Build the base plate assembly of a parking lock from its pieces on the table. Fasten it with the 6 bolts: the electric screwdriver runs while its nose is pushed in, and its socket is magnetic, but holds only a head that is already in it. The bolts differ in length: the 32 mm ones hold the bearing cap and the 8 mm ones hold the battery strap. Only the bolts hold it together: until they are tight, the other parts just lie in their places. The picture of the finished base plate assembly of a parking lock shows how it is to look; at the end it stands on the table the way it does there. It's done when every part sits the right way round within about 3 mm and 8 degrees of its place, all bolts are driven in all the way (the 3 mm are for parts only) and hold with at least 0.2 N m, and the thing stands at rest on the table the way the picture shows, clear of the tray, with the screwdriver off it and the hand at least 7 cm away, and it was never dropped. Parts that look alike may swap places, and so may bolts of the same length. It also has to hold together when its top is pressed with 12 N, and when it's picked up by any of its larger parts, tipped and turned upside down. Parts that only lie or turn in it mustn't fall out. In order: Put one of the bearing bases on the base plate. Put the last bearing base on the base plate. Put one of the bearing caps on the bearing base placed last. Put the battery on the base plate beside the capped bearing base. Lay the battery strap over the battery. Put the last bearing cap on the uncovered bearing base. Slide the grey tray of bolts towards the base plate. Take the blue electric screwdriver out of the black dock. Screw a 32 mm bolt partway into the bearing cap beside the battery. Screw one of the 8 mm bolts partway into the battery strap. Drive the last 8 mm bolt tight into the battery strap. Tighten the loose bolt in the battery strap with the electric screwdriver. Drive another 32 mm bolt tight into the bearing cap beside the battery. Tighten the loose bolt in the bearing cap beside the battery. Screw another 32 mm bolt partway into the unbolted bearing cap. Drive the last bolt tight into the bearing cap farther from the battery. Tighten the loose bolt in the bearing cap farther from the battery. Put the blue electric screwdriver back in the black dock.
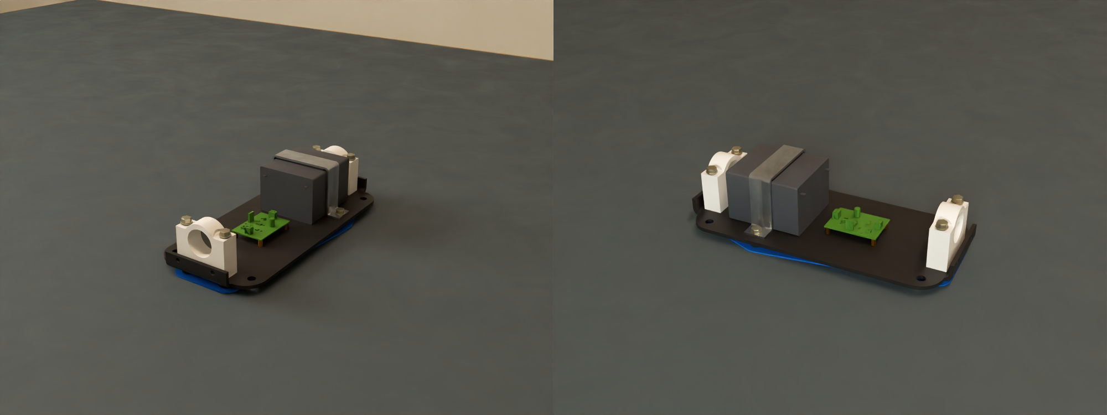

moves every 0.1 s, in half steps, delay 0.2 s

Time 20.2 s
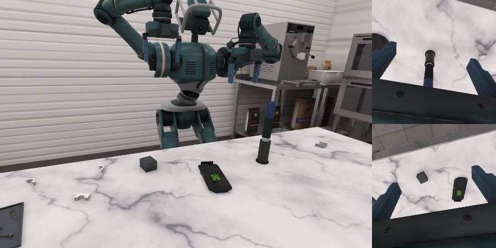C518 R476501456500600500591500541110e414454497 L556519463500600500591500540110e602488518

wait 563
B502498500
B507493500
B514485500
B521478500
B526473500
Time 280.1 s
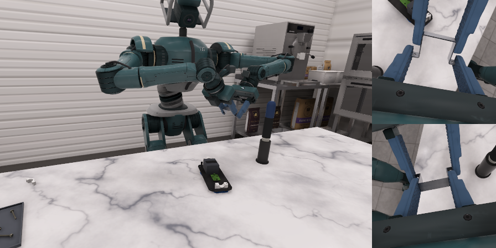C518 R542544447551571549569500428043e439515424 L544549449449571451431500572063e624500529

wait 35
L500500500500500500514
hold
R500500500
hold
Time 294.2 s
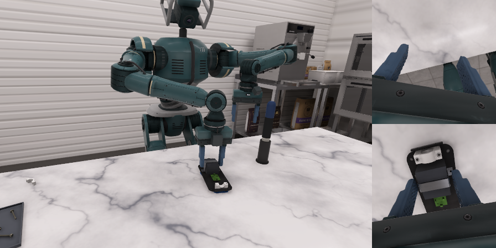C518 R522581408500600500598500518054e450514423 L561559461501600501401501511077e616489510

R500456498
R502460498e500474496
R502474500
R500488500
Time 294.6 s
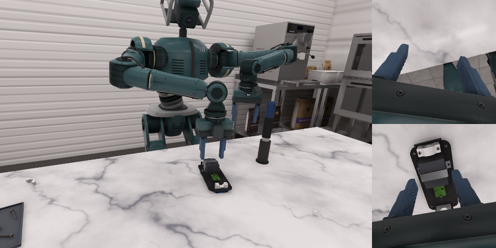C518 R522573408500600499598500518054e449510423 L561559461501600501401501511077e616489510

hold
R500500500
hold
hold
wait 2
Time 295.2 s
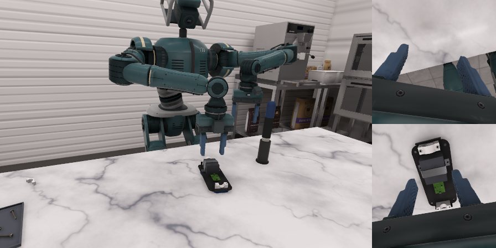C518 R523571408500600499598500518054e449508422 L561559461501600501401501511077e616489510

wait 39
B500498500
B500494500
B500489500
L498500500 B500484500
B500480500
B500476500
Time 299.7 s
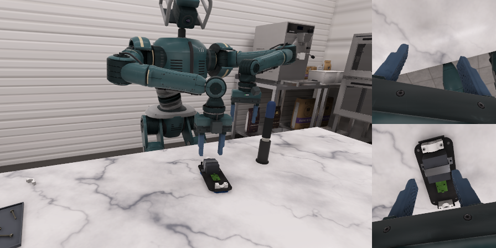C518 R520571407500600499598500518054e447508421 L559559460501600500401501511077e614489509

B500472500
B500469500
B500467500
B500465500
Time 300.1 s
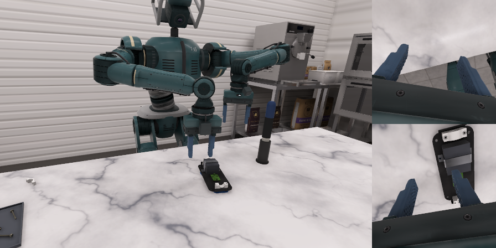C518 R511571403500600499598500518054e437508417 L550559456501600500401501511077e605489505

B499464500
B499464500
B500465500
B500466500
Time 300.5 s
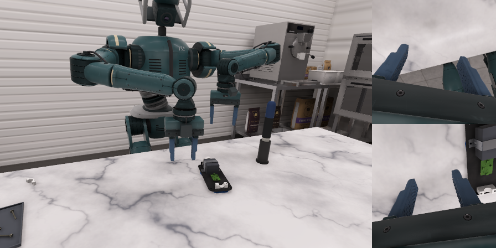C518 R495571396500600500598500518054e419508410 L533559449501600501401501511077e587489497

B500468500
B500471501
B500474501
B500478500
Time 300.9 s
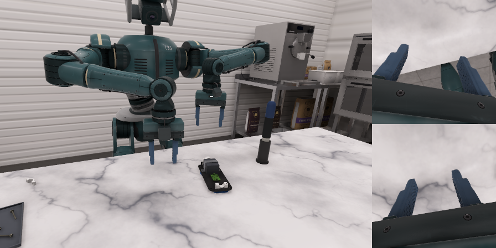C518 R483571390500600500598500518054e409508405 L521559444501600501401501511077e576489492

B500482499
B500487500
B500492500
hold
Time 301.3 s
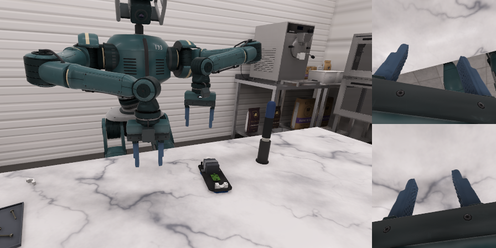C518 R473571386500600500598500518054e400508401 L512559440501600501401501511077e567489488

hold
hold
hold
hold
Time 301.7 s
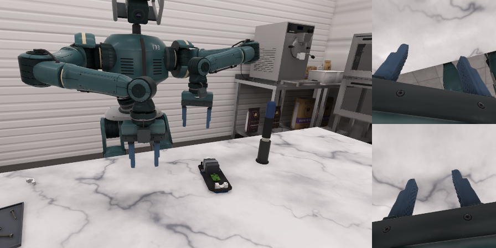C518 R472571385500600499598500518054e398508400 L510559439501600501401501511077e565489487

hold
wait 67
R492498499500502500500
R482496500500504500496
R458494498500510500500
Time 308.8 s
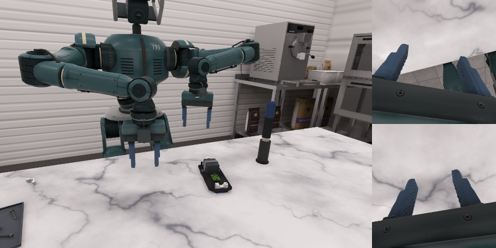C518 R471571385500600499598500518054e398508400 L510559439501600501401501511077e565489487

R434494497500514500500
R414498497500518500500
R400504498500522500500
R394506497502524500500
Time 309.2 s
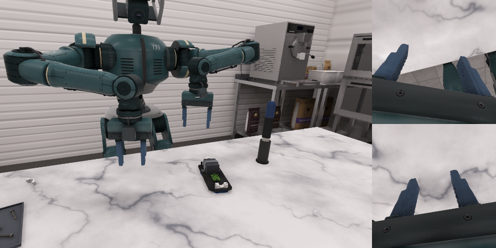C518 R460570385500600499600500510050e389507400 L510559439501600501401501511077e565489487

R394504497502524500500
R396502497500524500500
R396504495500524500500
R396504495502524500500
